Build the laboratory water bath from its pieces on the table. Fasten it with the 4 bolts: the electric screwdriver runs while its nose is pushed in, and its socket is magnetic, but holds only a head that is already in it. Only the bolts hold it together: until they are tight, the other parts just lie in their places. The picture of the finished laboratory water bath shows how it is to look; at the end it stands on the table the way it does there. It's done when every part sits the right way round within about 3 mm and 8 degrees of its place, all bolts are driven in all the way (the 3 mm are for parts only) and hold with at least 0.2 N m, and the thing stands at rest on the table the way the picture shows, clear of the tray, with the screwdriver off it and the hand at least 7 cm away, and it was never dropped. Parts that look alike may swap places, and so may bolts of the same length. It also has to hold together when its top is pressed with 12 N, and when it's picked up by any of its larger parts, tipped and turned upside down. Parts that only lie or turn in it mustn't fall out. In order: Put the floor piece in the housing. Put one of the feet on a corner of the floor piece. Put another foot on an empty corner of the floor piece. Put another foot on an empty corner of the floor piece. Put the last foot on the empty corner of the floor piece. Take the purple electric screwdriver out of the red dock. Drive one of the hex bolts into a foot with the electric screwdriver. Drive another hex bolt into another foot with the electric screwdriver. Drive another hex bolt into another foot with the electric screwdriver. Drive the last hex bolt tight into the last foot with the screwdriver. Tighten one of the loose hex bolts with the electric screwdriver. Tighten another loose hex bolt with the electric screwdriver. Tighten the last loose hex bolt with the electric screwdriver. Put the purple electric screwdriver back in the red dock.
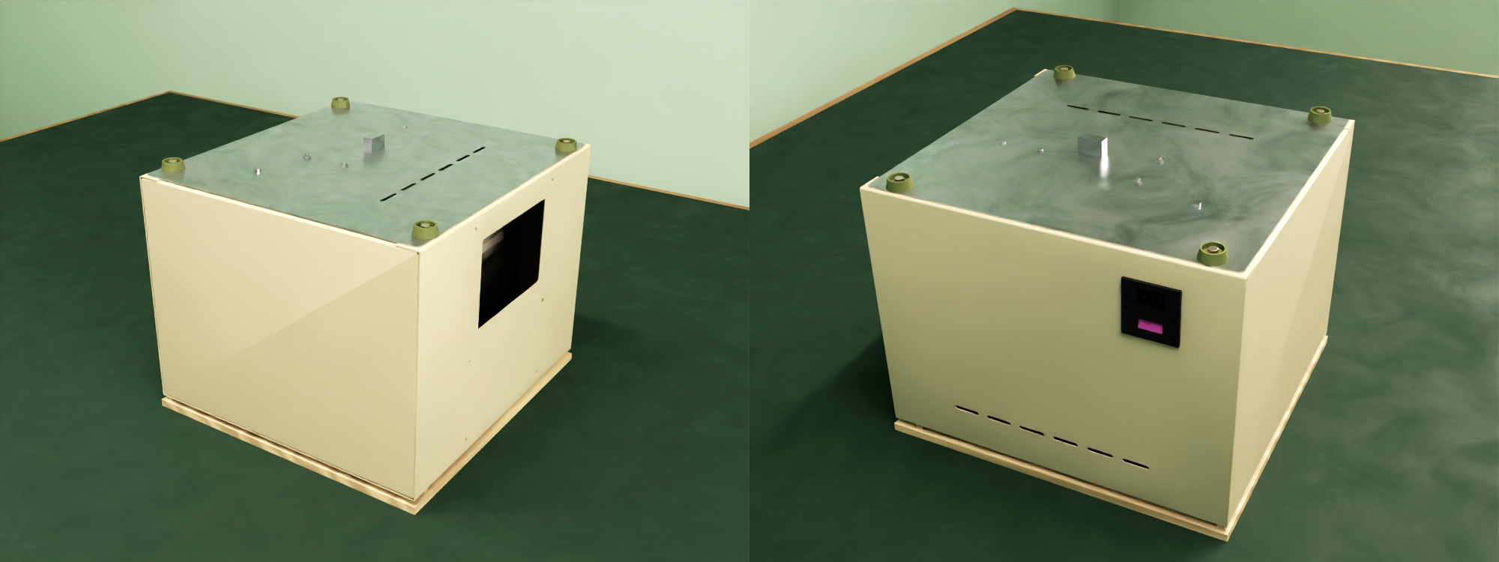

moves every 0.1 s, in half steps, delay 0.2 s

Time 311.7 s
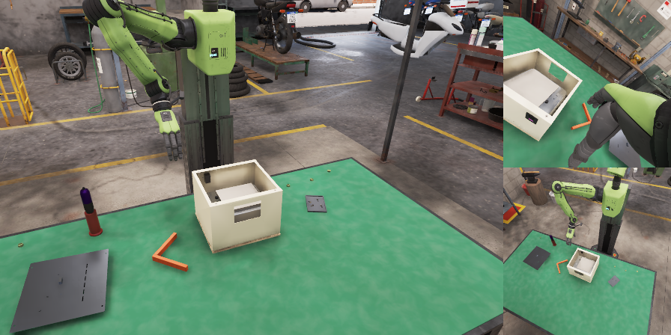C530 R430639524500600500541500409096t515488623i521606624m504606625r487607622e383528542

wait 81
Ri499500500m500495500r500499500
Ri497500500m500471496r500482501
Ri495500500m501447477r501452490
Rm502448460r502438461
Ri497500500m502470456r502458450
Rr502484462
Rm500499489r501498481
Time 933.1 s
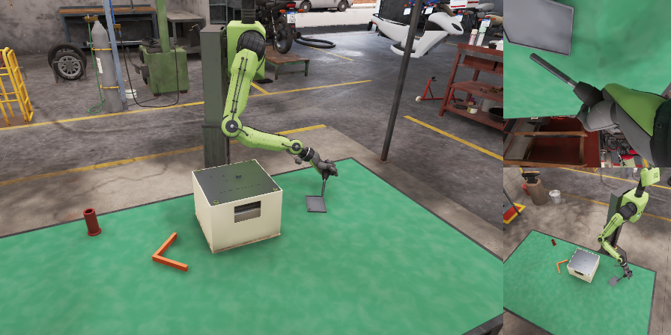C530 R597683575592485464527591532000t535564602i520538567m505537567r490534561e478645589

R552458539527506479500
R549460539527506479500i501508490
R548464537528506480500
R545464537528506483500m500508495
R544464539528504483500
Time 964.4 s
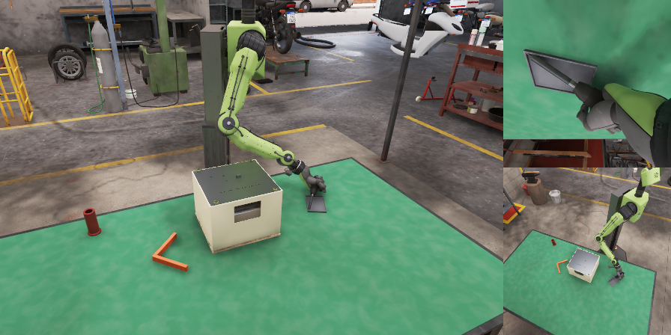C530 R581701562593498464511597524000t535564602i519538567m505537567r490534561e473640583

R499498510i501509491
R501496510
R504492510
R506488511r499510493
R511486514501500499500i501508490
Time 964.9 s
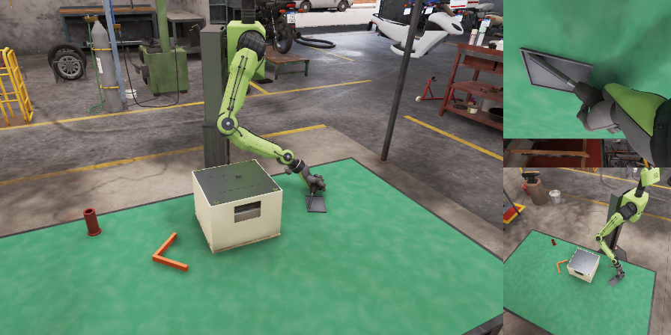C530 R581700564594498465511597524000t535564602i520538567m506537567r490534561e472641583

R517484517
R514486514
R507492507500500500500i501508490
R500498503
hold
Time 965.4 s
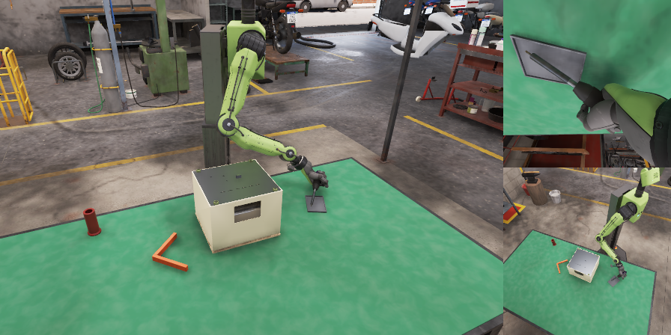C530 R584697568594497465512596524000t535564602i520538567m506537567r490534561e473642585

Rm499508494
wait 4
Rm500508494
hold
hold
Rr500509492
hold
hold
hold
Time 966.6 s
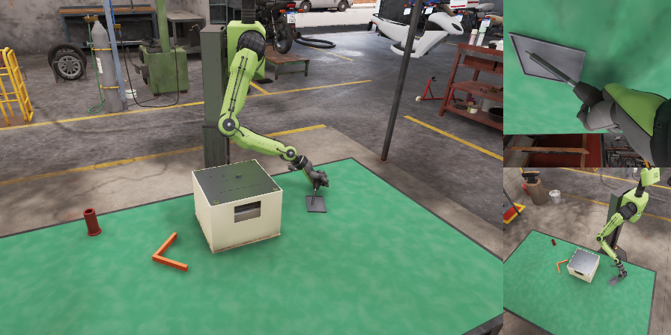C530 R585697568594497465512596524000t535564602i520538567m505537567r491534561e473642585

hold
hold
hold
hold
hold
Ri501508489m501508494
Rr499510493
hold
hold
hold
hold
Rm499508495
hold
Ri501508490
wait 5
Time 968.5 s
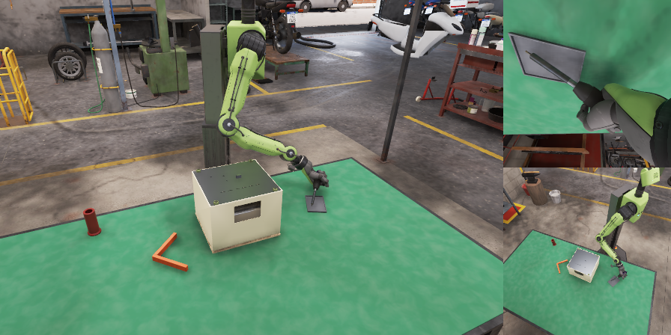C530 R585697568594497465512596524000t535564602i520538567m505537567r491534561e473642585

hold
hold
hold
Rr498510493
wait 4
Rr500510493
hold
Rm501508495
hold
hold
R499496501
R511476509500498497500m500508494
R528452517501498493500
R541432527507500487500
R545422534513502485500i500508490m499508494
R548418540517504483500
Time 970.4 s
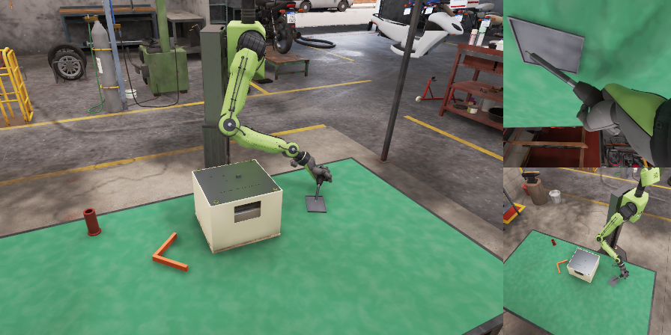C530 R590688571593492465518595527000t535564602i520538567m506537567r491534561e474642584

R548418543523506480500r499509492
R545420546526508480500
R541422544528508480500
R538424541530508482500i501508490
R535428538530506482500
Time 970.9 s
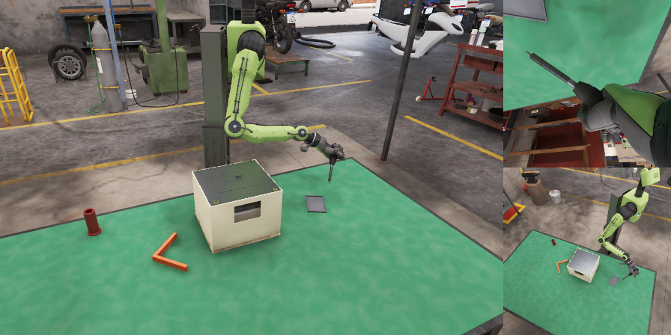C530 R603666582589484457536582545000t535564602i520538567m505537566r490534561e481646588

R532430538530506482500
R529432536530506482500m500508495
R525434534528504483500
R520440528526504486500r499510493
R511462517517502492500
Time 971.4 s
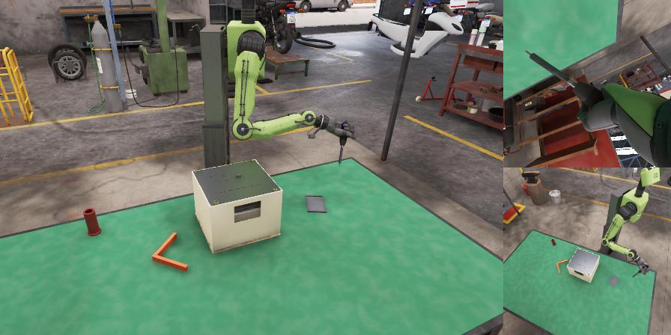C530 R612647591583483447552559562000t535564602i520538567m505537567r490534561e490650595

hold
hold
hold
hold
R499496501
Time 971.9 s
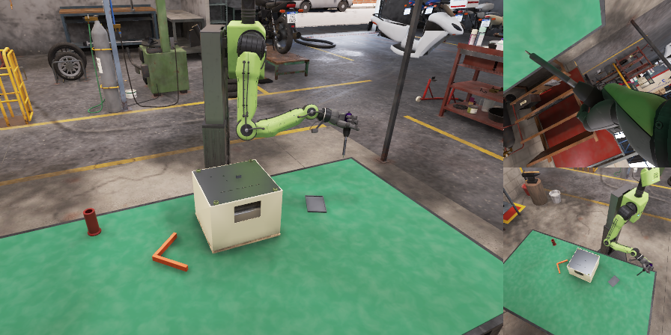C530 R614642593581483444555552565000t535564602i520538567m505537567r490534561e492651597

R499486501e499486499
R497472500e496472499
R497460500e496458499
R499450501e497448500
R499442501e497440500
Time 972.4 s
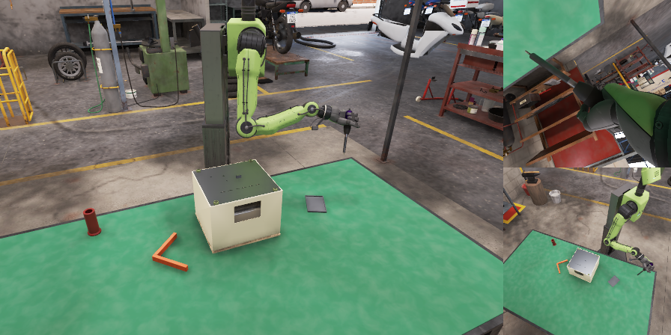C530 R614638593581483445555552565000t535564602i520538567m505537567r490534561e492648597

R499438501e496432501
R499436501e494424503
R499436501i501508490m501508494e494420506
R499444501e491418508
R500454500e490422510
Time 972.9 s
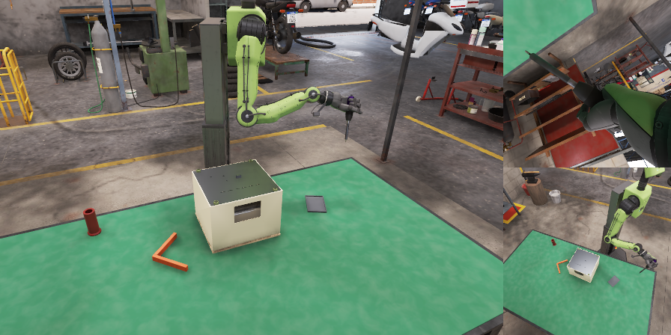C530 R614620593581483444556552565000t535564602i520538567m506537567r490534561e493633596

R500466500e489432511
R499482501m500508495e489448511
R499494501e490468510
hold
hold
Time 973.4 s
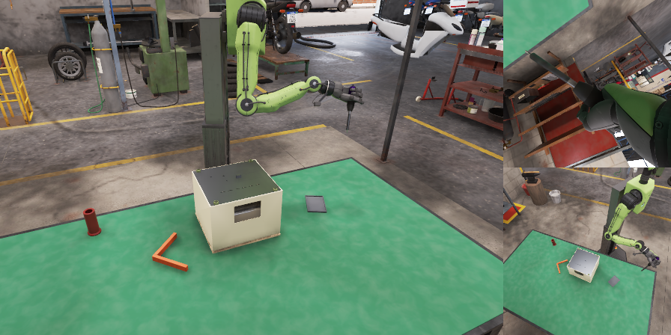C530 R614612593581483444555552565000t535564602i520538567m506537567r490534561e492621597

Rm499508494
hold
hold
Rr500510493 B500500499
R497498497 B500500494
R494498489501500501500 B500500486
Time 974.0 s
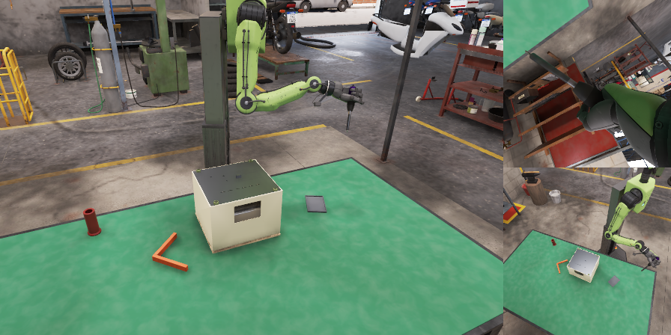C530 R614612593582483445555552565000t535564602i520538567m505537567r490534561e492621597

R489498477503500503500 B500500478
R486498472503500506500 B500500471
R486496472503502506500 B500500464
R486496474503502506500 B500500457
R486496477501502507500m500508495 B500500451
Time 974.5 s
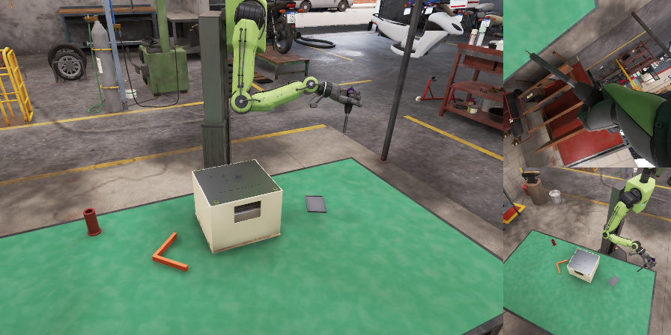C530 R606612579577486438559552561000t535564602i520538567m505537567r491534561e483617588

R486496477501502507500r499510493 B500500445
R487496479503502506500 B500500440
R487496482503504506500 B500500435
R487496484 B500500430
R487496487503502503500 B500500427
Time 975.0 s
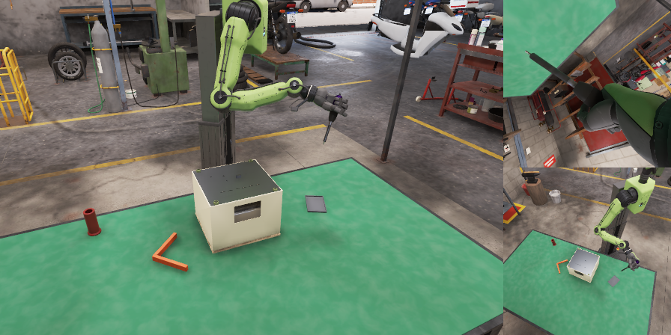C530 R581612549561490422569554547000t535564602i520538567m505537567r491534561e462612580

R487498490504504504500 B500500424
R489496491 B500500421
R490496493501502504500 B500500418
R490496496501502504500 B500500417
R493498499 B500500416
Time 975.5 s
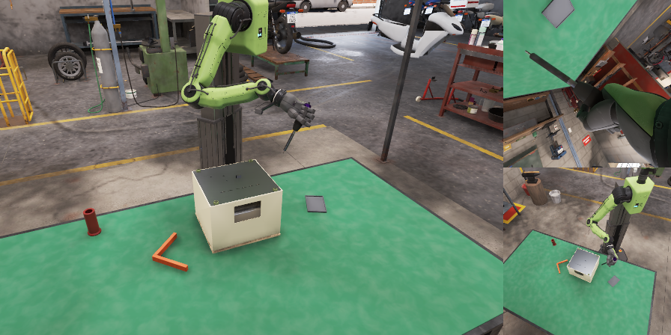C530 R543611525537493407579555528000t535564602i520538567m505537567r491534561e439608583

R496498501503502500500r498509492 B500500416
B500500417
R501498504 B500500420
R504500504500498500500 B500500422
R507500504 B500500424
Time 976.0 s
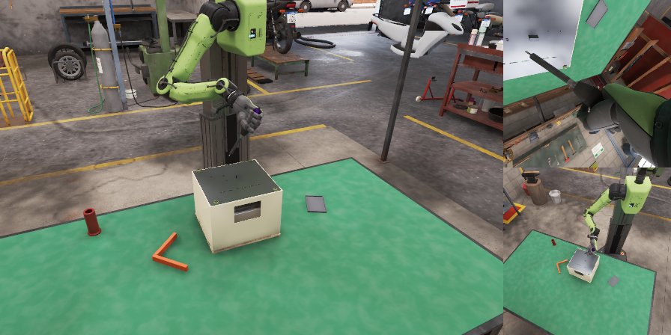C530 R493611512505495400583556501000t535564602i520538567m505537567r490534560e413607599

R507500504499498501500 B500500427
R510500504497498500500r500510493 B500500432
R514502506499496499500 B500500436
R518502504497496500500 B500500443
R521502504497496500500 B500500448
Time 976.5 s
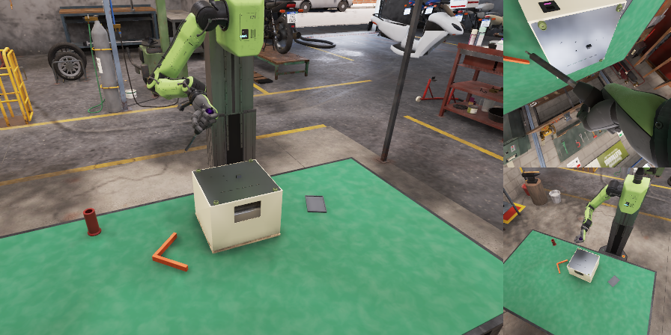C530 R450611515478493403580556478000t535564602i520538567m505537567r490534560e398609622

R523502503497496500500 B500500454
R523504503497496500500 B500500461
R524502502496496499500 B500500468
R527502502496498499500m501508494 B500500474
R528502500497498500500 B500500482
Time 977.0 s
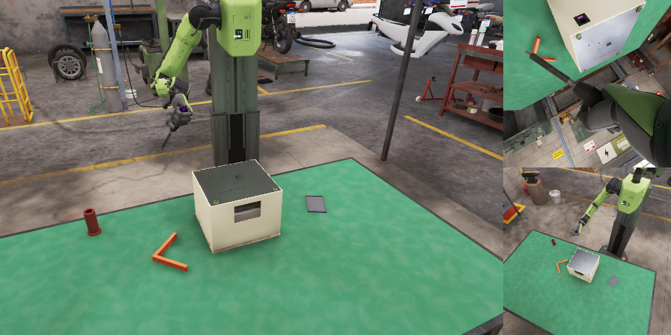C530 R426612524462488408575554462000t535564602i520538567m505537567r491534560e398614642

R530502499496498501500 B500500489
R533502499496498501500m500508495
R530502499497498500500
R523500500
R514500500
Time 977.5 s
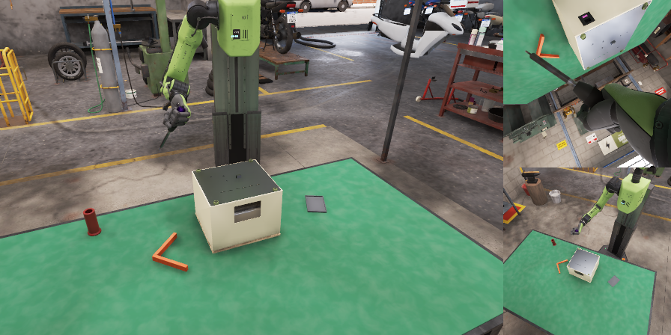C530 R427612525460484410574552458000t535564602i520538567m506537566r491534560e408620646

Rm499508495
hold
R499500504500498500500
hold
hold
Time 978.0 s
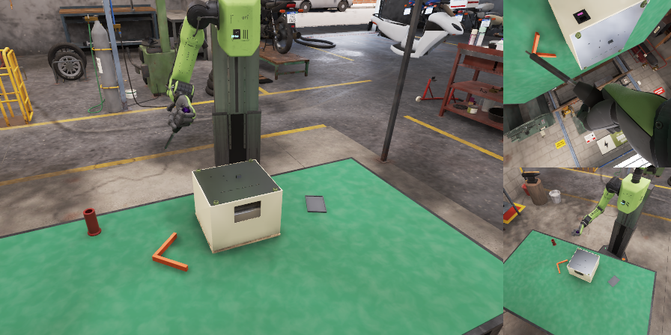C530 R429612525460484410574552457000t535564602i520538567m505537566r491534560e411621645

Rr499510494
R500498500
hold
hold
hold
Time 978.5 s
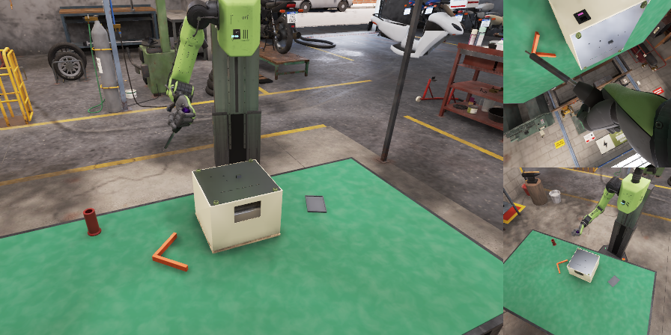C530 R429612525460483410574552457000t535564602i520538567m505537567r491534561e411621645

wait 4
R506500500500500494500r499510493
R514500492499502482500
R521498485497502472500
R524498482495502469500
R523500483495502469500
R521500485496502467500
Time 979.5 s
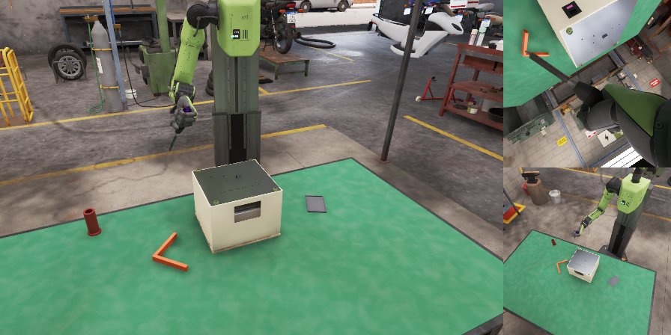C530 R431612523457486411579542455000t535564602i520538567m505537567r490534561e415623644

R521502485497502469500
R523508483497502469500m501508495
R521520485500502472500
R518534490503502477500
R513542496506502483500
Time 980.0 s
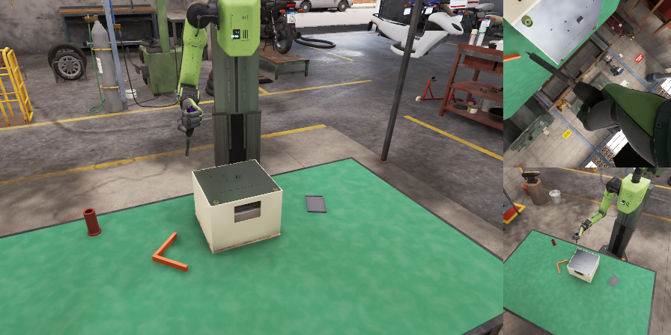C530 R437613517452496412587515452000t535564602i520538567m506537567r490534561e424625640

R506538500507502490500
R503526503
R501512504504500499500m499508495
hold
hold
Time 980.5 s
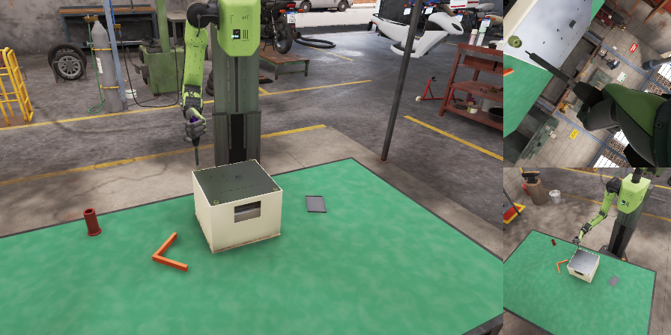C530 R440623515451506413587505452000t535564602i520538567m506537567r491534561e429626639

Ri500509491
Rr499509492
hold
Ri501508491
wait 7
Rr499510493
hold
hold
Rm501508494
hold
Ri501508490
hold
hold
hold
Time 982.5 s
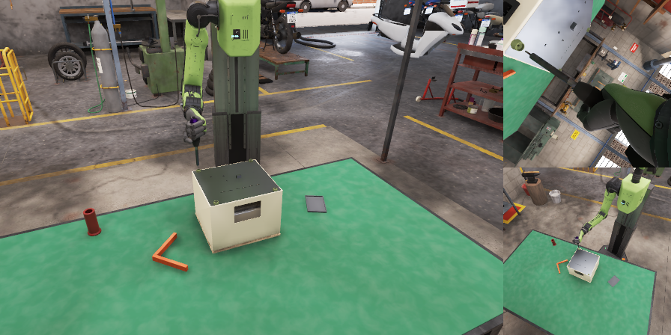C530 R440623515451506413587505452000t535564602i520538567m506537566r490534561e429626639

Rm499508495
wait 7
Rr500510493
hold
hold
hold
R501504501
R501510501i502508491
R501512501
R501510501m500508495
R501506501r499510493
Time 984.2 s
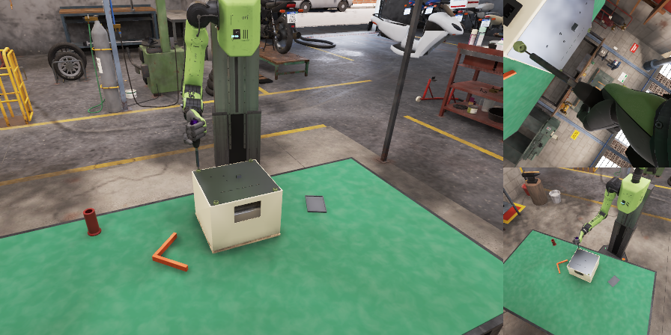C530 R440625515451506413587505452000t535564602i521538567m505537566r491534561e429626639

R500504503i501508491
R499504501
R500504500i500508490
R501504501500500500500
hold
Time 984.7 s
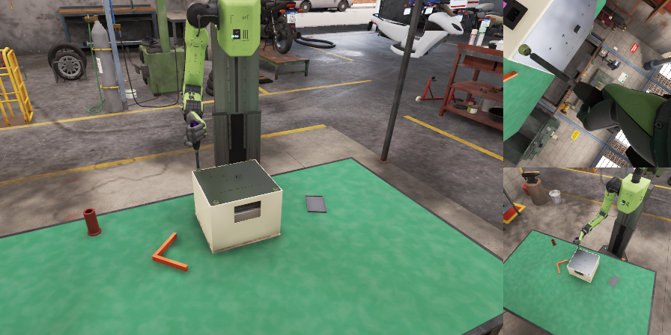C530 R440627515451506413587505452000t535564602i520538567m505537567r491534561e429626640

R500506500
hold
Rr499509493
hold
hold
hold
hold
Rm501508495
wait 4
Rm500508494
hold
hold
Rm499508495
hold
hold
R500504500
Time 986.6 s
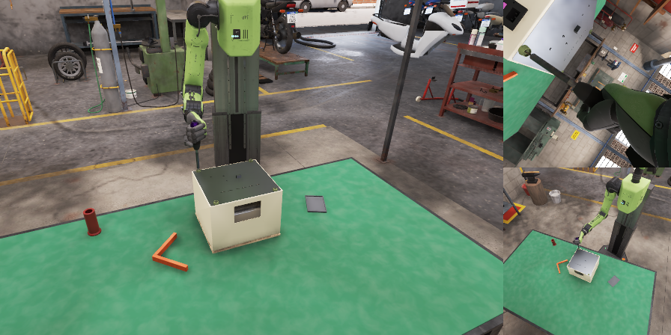C530 R441627516451506413587505452000t535564602i520538567m505537566r490534560e429626640

R500500500
R500496500
hold
R501496501
Rr499510493
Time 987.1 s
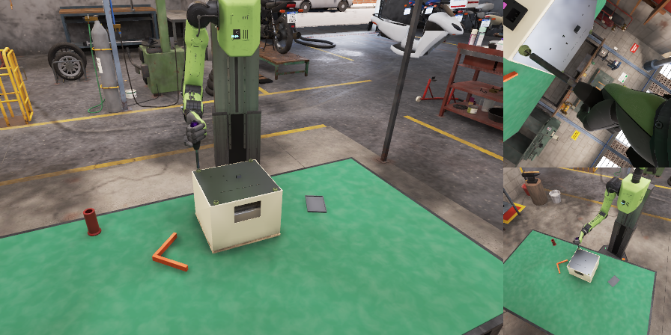C530 R440627515451506413587505452000t535564602i520538567m505537566r490534561e429626640

R501500501
R501502501
R501504501i501508491
R501504501
R500502500m501508495
hold
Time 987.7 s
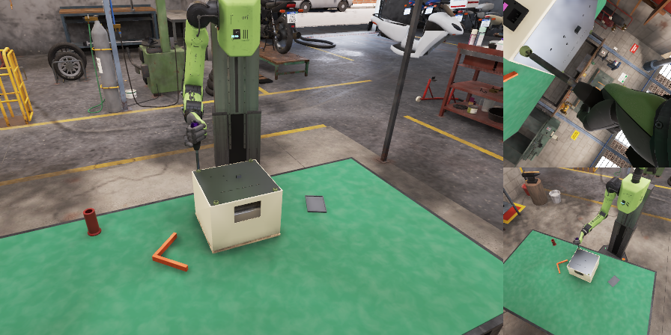C530 R441627516451506413587505452000t535564602i520538567m505537566r490534561e429626640

hold
R500500503
hold
hold
Rm499508495
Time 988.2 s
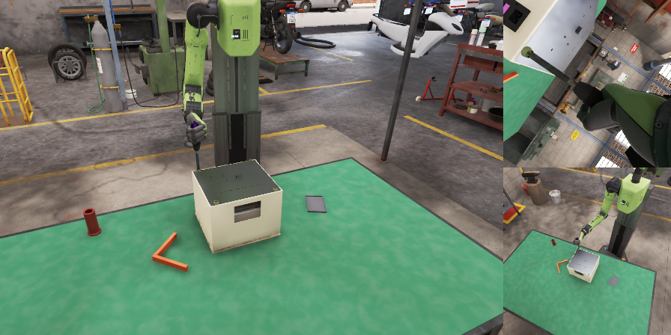C530 R440628516452506413587505452000t535564602i520538567m506537567r490534561e429626640

hold
hold
hold
hold
hold
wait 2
